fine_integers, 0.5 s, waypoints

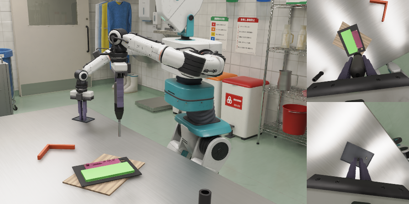R 521 -404 775, 0 0 -100, -81 59 0, 12. L 482 253 1041, 0 0 -100, -14 -99 0, 38. Base. Camera 830 1484 1400, -36 -89 -27, -93 37 1
52122,-40354,77502,-14287,27974,-40,1184,48235,25320,104143,31331,-2202,-5,3792,0,0,0

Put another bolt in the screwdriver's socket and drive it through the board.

51454,-40889,79096,-12727,28732,-31,1201,48222,25305,104291,31330,-2201,0,2792,-3,7,2
